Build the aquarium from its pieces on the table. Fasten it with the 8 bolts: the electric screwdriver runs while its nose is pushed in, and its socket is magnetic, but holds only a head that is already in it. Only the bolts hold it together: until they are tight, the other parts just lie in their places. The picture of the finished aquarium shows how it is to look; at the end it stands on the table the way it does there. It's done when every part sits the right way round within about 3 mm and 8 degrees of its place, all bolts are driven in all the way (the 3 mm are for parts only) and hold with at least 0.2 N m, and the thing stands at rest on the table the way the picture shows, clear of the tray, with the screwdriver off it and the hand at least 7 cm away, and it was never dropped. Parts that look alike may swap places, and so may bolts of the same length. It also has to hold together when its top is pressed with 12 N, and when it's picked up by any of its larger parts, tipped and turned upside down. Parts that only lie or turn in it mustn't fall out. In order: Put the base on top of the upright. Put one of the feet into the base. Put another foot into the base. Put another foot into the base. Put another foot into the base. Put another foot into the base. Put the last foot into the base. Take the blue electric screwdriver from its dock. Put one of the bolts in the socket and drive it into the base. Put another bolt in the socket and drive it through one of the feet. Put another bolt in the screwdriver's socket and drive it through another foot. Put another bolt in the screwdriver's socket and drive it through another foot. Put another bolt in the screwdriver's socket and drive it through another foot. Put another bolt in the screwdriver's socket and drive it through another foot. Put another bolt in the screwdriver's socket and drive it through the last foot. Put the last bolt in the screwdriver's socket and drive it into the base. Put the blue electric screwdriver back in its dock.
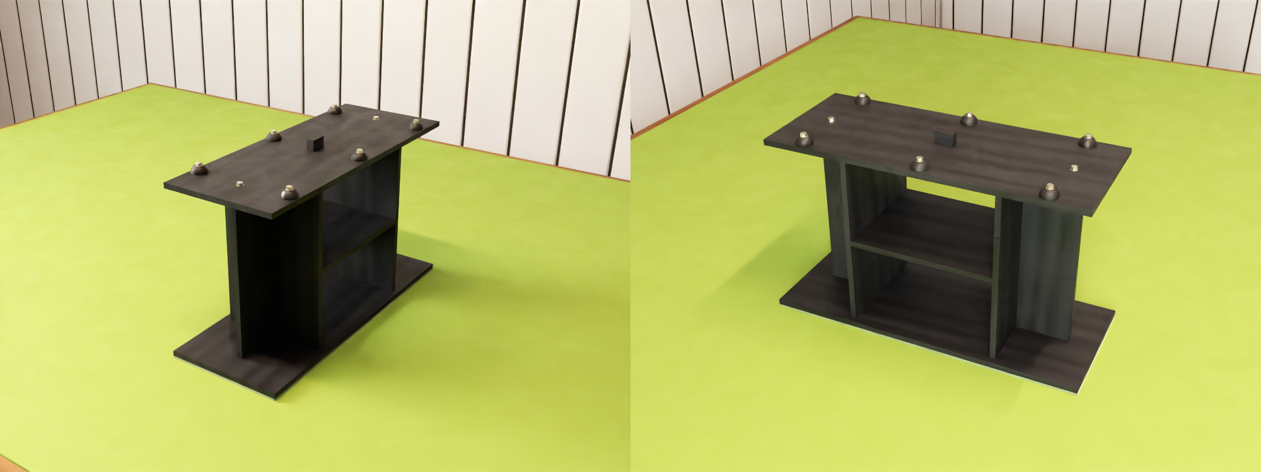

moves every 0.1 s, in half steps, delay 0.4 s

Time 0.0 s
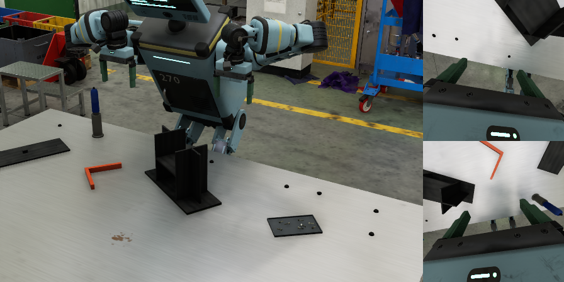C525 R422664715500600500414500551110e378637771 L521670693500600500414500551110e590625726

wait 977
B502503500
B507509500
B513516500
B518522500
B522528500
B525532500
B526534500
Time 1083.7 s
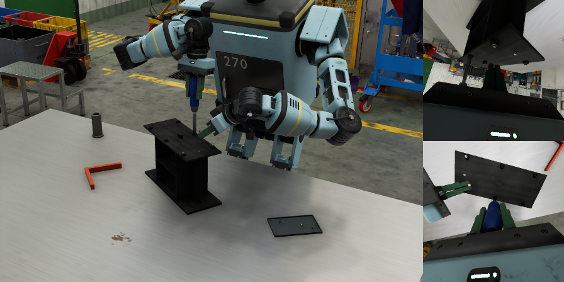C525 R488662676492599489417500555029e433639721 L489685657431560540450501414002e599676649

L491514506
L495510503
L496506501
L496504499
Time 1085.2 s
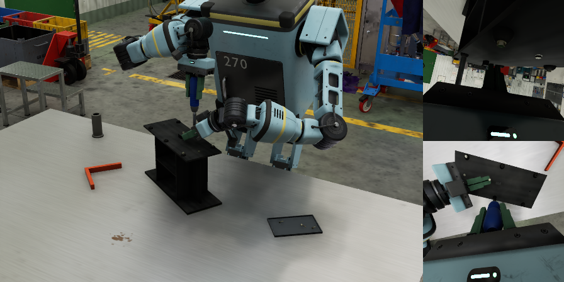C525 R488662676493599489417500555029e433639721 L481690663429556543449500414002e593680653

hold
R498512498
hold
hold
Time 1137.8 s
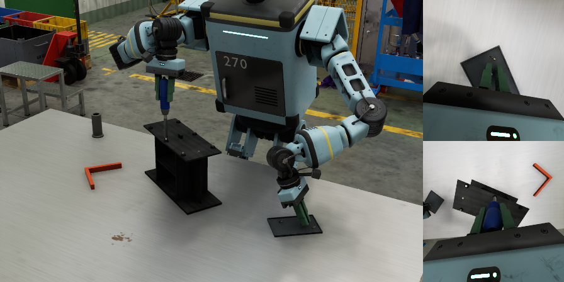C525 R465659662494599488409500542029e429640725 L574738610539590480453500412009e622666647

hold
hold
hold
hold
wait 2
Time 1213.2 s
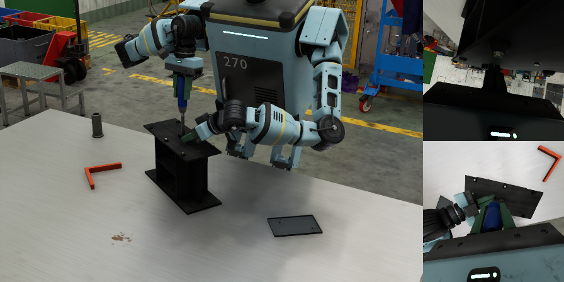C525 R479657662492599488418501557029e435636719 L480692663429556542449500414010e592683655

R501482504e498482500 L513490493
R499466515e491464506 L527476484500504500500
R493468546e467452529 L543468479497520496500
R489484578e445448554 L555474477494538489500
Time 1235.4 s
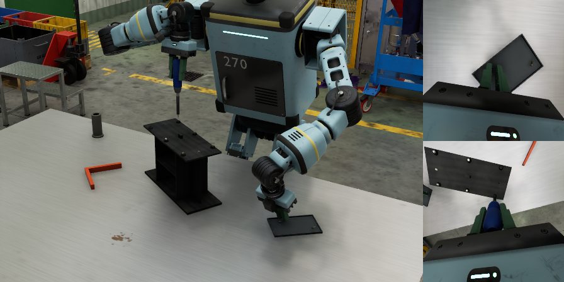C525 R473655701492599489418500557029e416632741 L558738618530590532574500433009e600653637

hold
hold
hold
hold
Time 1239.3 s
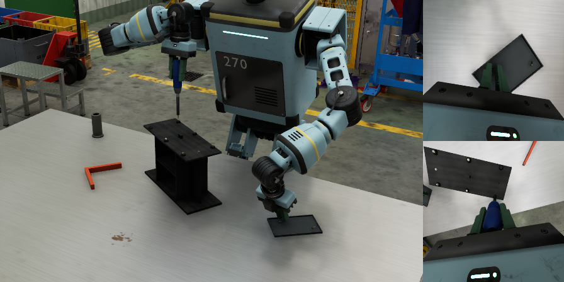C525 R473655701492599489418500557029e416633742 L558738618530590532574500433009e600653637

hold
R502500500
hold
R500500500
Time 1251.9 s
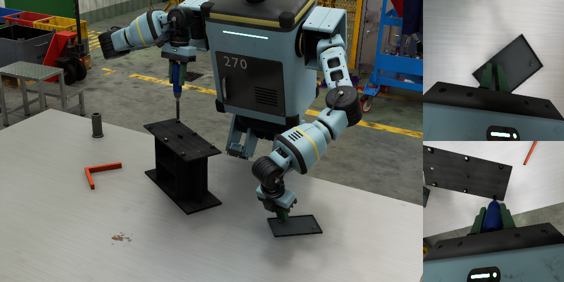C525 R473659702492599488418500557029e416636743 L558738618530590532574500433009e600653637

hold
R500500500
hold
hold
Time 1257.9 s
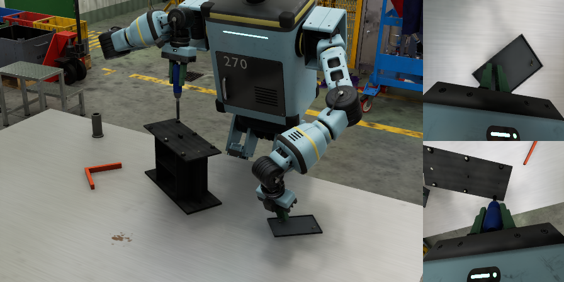C525 R473660701492599489418500557029e416636742 L558738618530590532574500433009e600653637

hold
hold
R500506500
R500508500
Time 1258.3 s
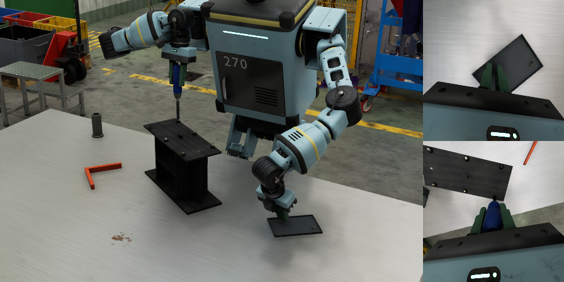C525 R473660701492599489418500557029e416637743 L558738618530590532574500433009e600653637

hold
hold
hold
R500508500
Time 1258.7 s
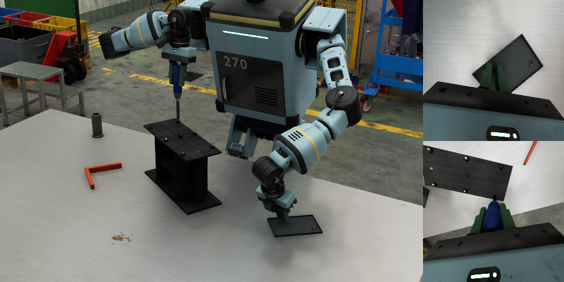C525 R473660701492599489418500557029e416637743 L558738618530590532574500433009e600653637

hold
hold
hold
R500508500
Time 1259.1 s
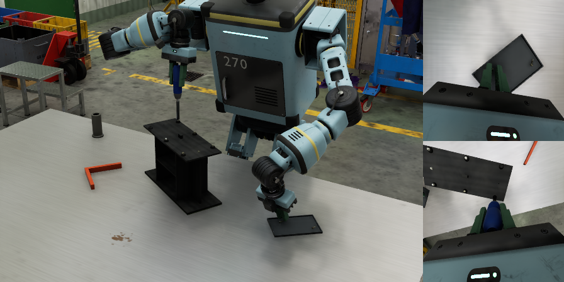C525 R473660701492599488418500557029e416637743 L558738618530590532574500433009e600653637

hold
hold
hold
R500508500
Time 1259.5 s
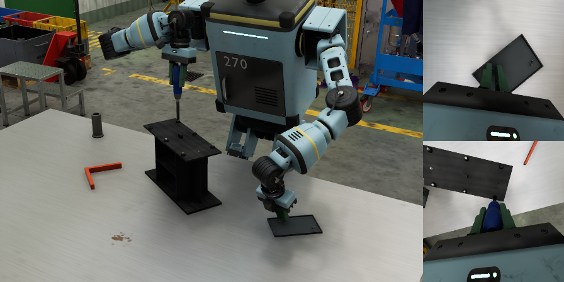C525 R473660701492599488418500557029e416637743 L558738618530590532574500433009e600653637

hold
hold
hold
R500508500
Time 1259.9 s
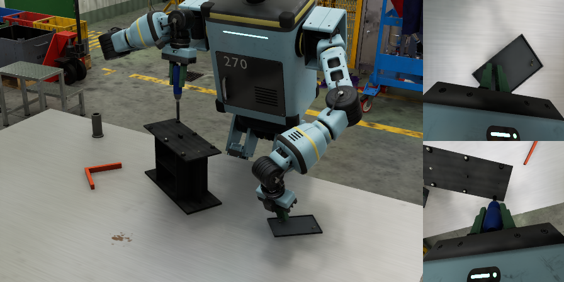C525 R473661701492599488418500557029e416637743 L558738618530590532574500433009e600653637

hold
hold
R500508500
hold
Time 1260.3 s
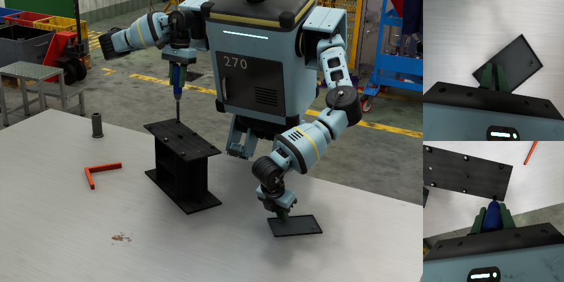C525 R473661701492599488418500557029e416637743 L558738618530590532574500433009e600653637

hold
hold
R500508500
hold
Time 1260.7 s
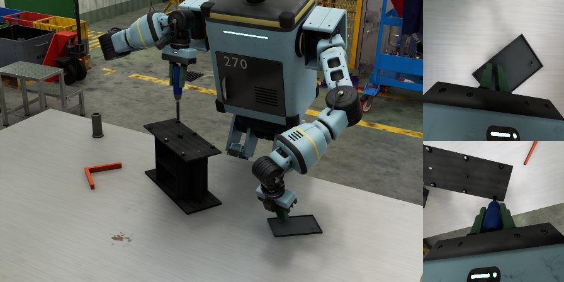C525 R473661701492599488418500557029e416637743 L558738618530590532574500433009e600653637

hold
R500508500
hold
hold
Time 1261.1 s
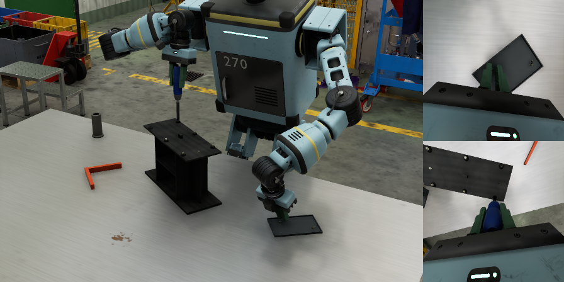C525 R473661701492599488418500557029e416637743 L558738618530590532574500433009e600653637

hold
R500508500
hold
hold
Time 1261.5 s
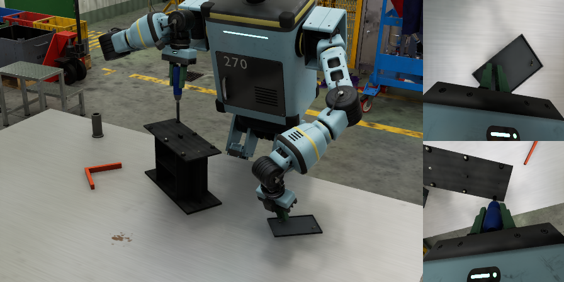C525 R473661701492599488418500557029e416638743 L558738618530590532574500433009e600653637

hold
R500508500
hold
hold
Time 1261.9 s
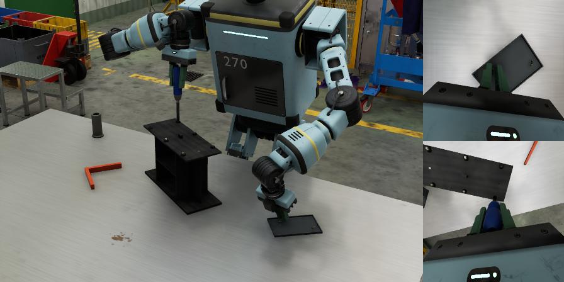C525 R473661701492599488418500557029e416638743 L558738618530590532574500433009e600653637

hold
R500508500 L500500500
hold
hold
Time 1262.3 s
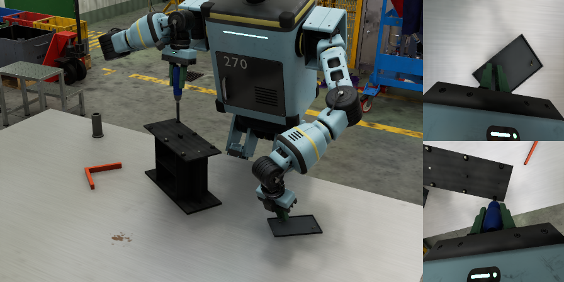C525 R473661701492599488418500557029e416638743 L558738618530590532574500433009e600653637

hold
hold
hold
hold
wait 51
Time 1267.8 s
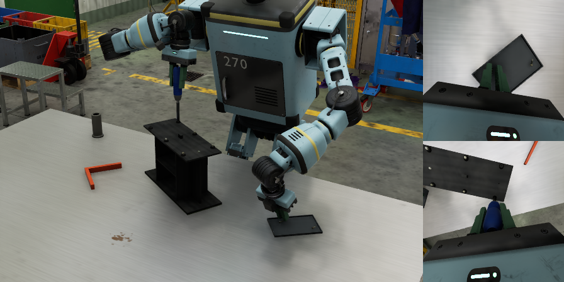C525 R473662701492599488418500557029e416638743 L558738618530590532574500433009e600653637

hold
hold
hold
hold
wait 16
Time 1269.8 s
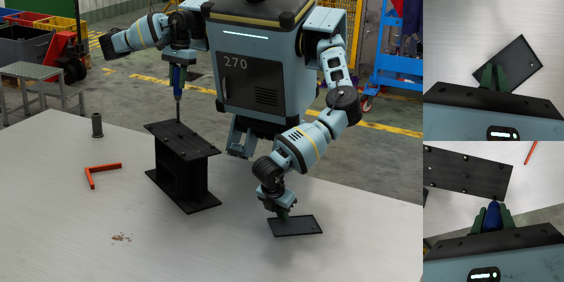C525 R473662701492599488418500557029e416638743 L558738618530590532574500433009e600653637

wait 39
L500504500
hold
L500506498
hold
L500504500
L498504500
L500506498
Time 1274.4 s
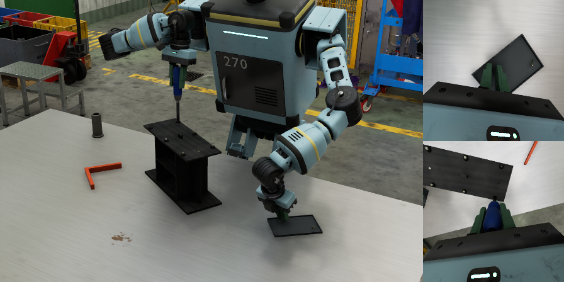C525 R473662701492599488418500557029e416638743 L558738618530590532574500433009e599653637

L500506498
hold
L498504500
L500506500
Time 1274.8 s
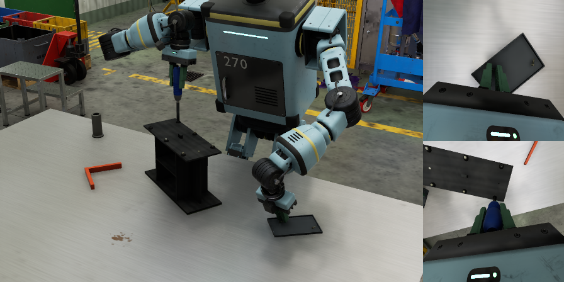C525 R473662701492599488418500557029e416638743 L558739618530590532574500433009e599654637

L500506500
L500500500
hold
hold
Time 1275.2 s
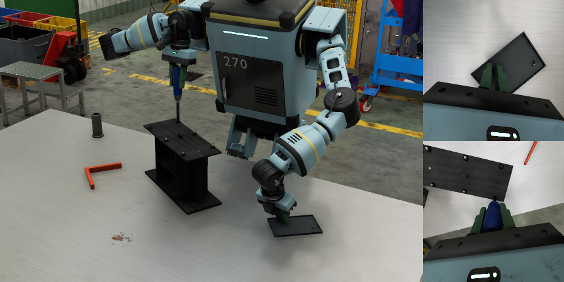C525 R473661702492599488418500557029e416638743 L558740618530590532574500433009e599654638

hold
hold
L500500500500500500497
hold
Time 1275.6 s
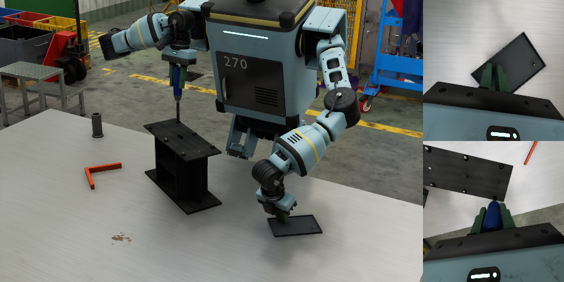C525 R473662701492599488418500557029e416638743 L558740618530590532574500433009e599654638

L500500500500500500497
hold
hold
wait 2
L498500498500500500504
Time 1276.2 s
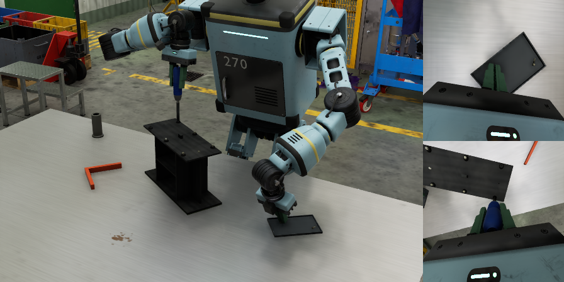C525 R473662701492599488418500557029e416638743 L558740618530590532574500433002e599654638

hold
hold
hold
hold
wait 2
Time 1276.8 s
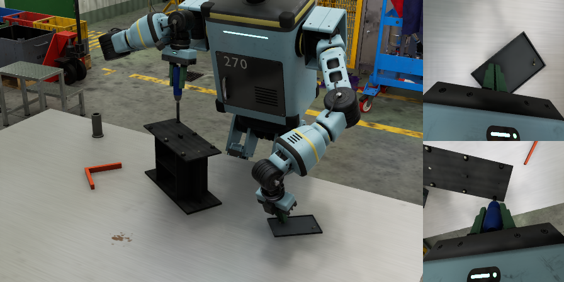C525 R473662701492599488418500557029e416638743 L558740618530590532574500433002e599654638

hold
hold
hold
hold
L500502500
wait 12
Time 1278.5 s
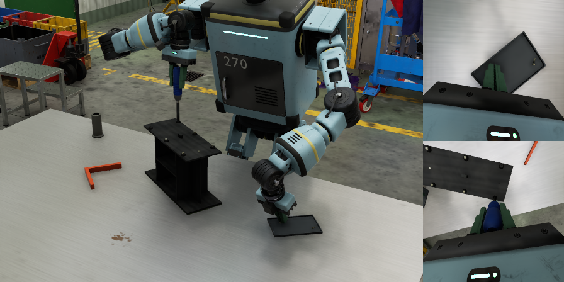C525 R473662701492599488418500557029e416638743 L558740618530590532574500433002e599654638

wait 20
L500498500
L500480500
L498456500
R500508500 L487434509495506505500
L471420520490512510500
L454418534483518518500
L441424542480524522500e527456493
L434430548479528527500
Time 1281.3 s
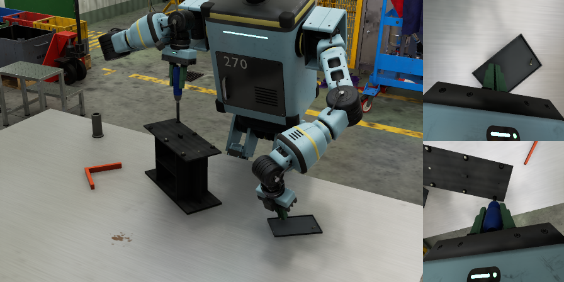C525 R473662701492599488418500557029e416638743 L557733618529590532574500433002e603650636

L432434548479528529500
L432432548482528530500
L432430548484528532500
L433432550486526531500e499474496
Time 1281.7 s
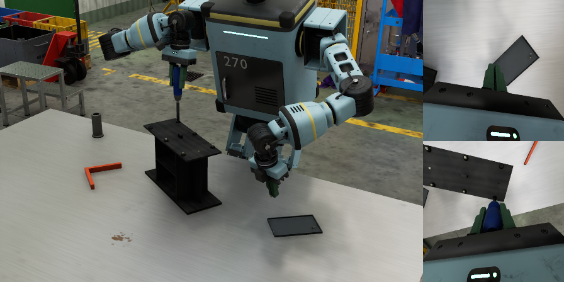C525 R473662701492599488418500557029e416638743 L547716626519597515562499422002e609641635

L431432551486526533500
L429432553486528533500
L427434555489528535500
L425446562491530536500
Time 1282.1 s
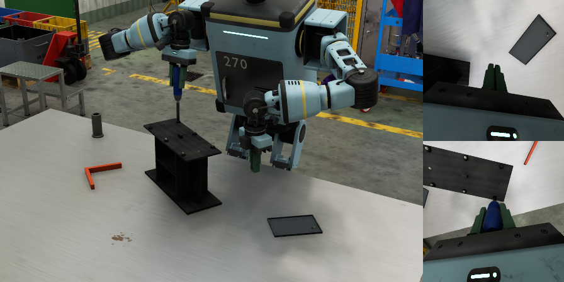C525 R473662701492599488418500557029e416638743 L534703635501600500547500412002e610637634

L418460567493530538500
L413480573495528538500
L411494573497528537500
L411500575499528537500e456534505
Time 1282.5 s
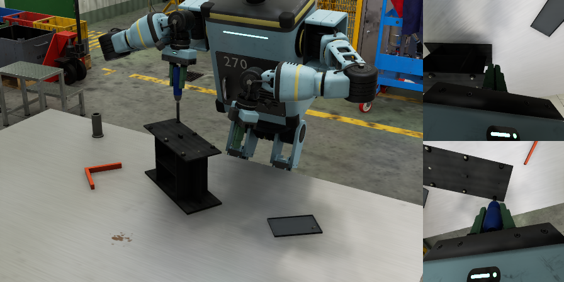C525 R473662701492599488418500557029e416638743 L517687648472596492526500403002e607633633

L413500577499528537500
L413500577501528536500
L415500576505528536500
L415506574507526535500
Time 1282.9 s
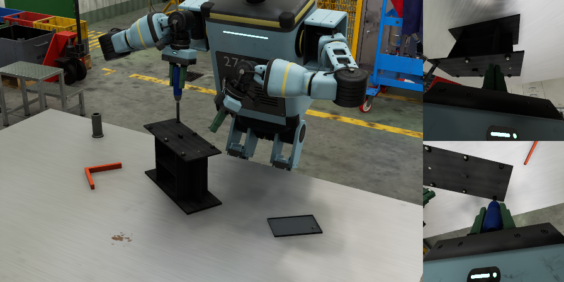C525 R473662701492599488418500557029e416638743 L498683664446584498504500400002e597639634

L416514570506524531500
L433524550504516522500
L452530526502506510500
L469528508
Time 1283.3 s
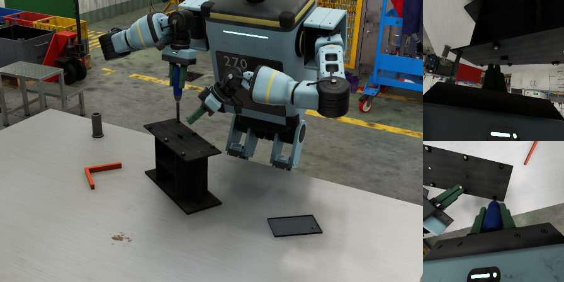C525 R473662701492599488418500557029e416638743 L482683679429569510485500401002e589646636

L482522502500500500500
L490514500
L494508501
L496506501
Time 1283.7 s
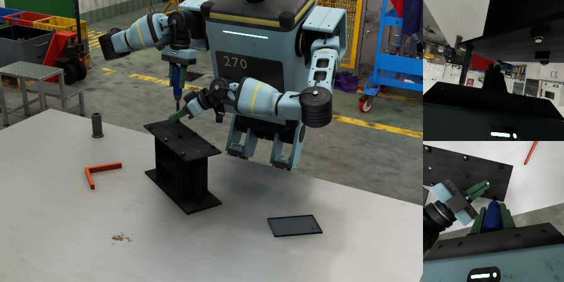C525 R473662701492599488418500557029e416638743 L467687690420556522474500404002e579656641

hold
L498502500
hold
hold
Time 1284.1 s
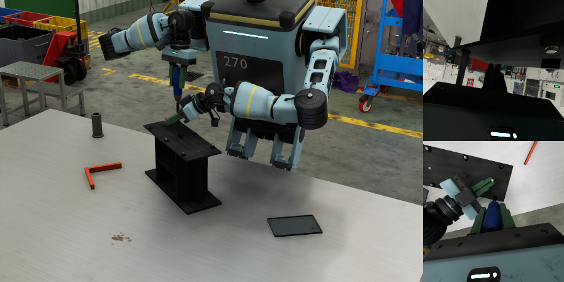C525 R473662701492599488418500557029e416638743 L464690690420556522473500404002e576657642

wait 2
L500502500
L498508500
L498516500
L498516500
L498514498
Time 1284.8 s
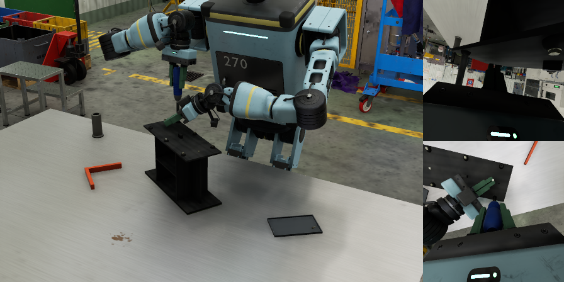C525 R473662701492599488418500557029e416638743 L464690691420556522473500404002e576658642

hold
hold
R498510498
hold
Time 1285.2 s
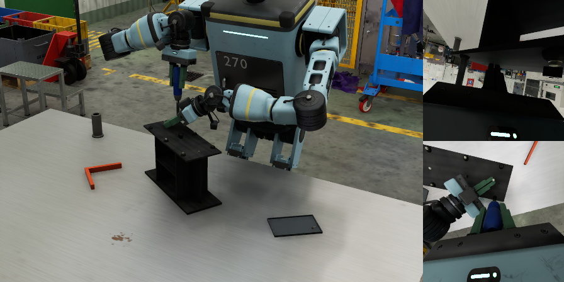C525 R473662701492599488418500557029e416638743 L464692691420555522473500404002e576659643

L498514498e493490497
hold
R500508500 L498512498
hold
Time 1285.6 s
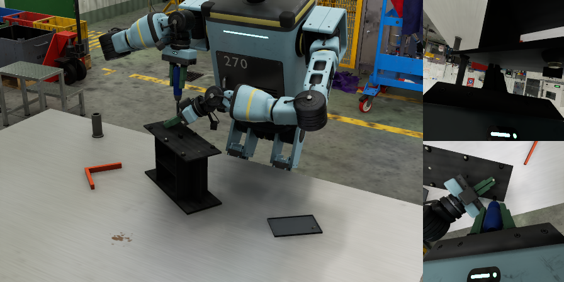C525 R473662701492599489418500557029e416638743 L464692691420555522473500404002e576659643

hold
L498510498
hold
hold
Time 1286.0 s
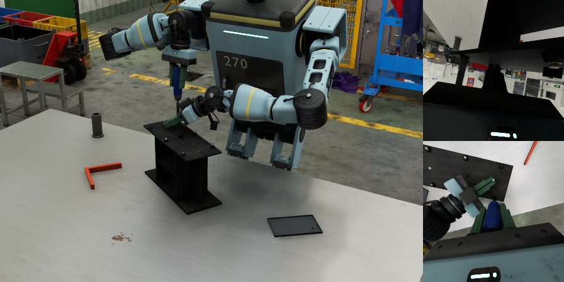C525 R474662701491599488418500557029e416638743 L464692691420555522473500404002e576657642

hold
hold
hold
hold
hold
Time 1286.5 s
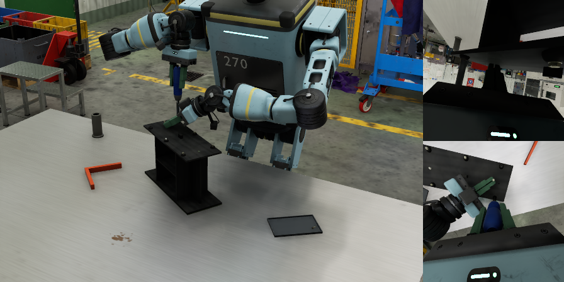C525 R474662701491599488418500557029e416638743 L464692691420555522473500404002e576657642

hold
hold
hold
hold
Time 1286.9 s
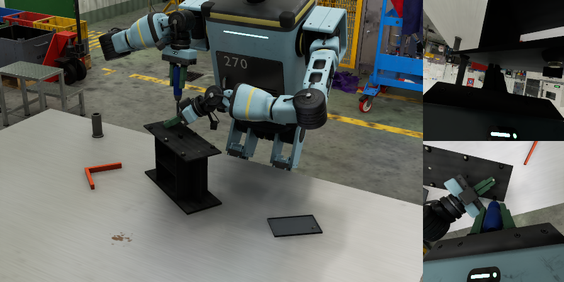C525 R474662701491599488418500557029e416638743 L464692691420555522473500404002e576657642

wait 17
R498502498
R498488500e495474503
R495470497e491446506
R488452490e492428510 L500510498
R477450476e493424516
R464468464e492438522
R457484458e494454520
R459490459e497464515 L500512498
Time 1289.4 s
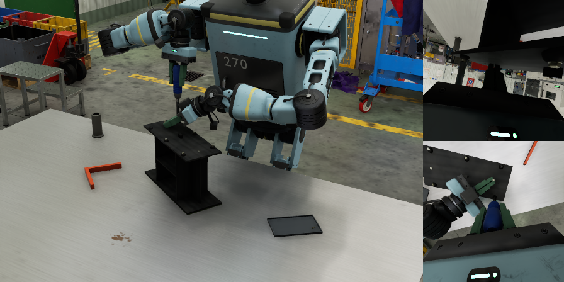C525 R473657701492599489418500557029e415628744 L464692691420555522473500404002e576657642

R469498469
R482506481500500500500e501494506
R492514491
R497508495
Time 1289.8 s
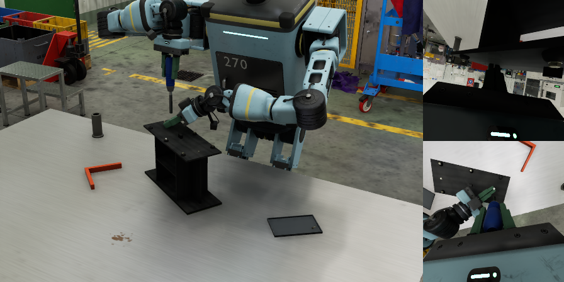C525 R465651694492599489418500557029e413617748 L464692691420555522473500404002e576658642

R498510498
R500504500
hold
hold
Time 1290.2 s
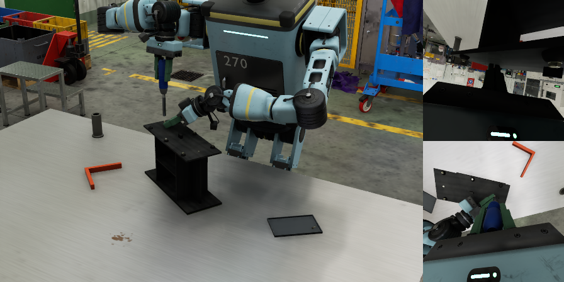C525 R462652690492599489418500557029e413617749 L464692691420555522473500404002e576657642

hold
hold
hold
hold
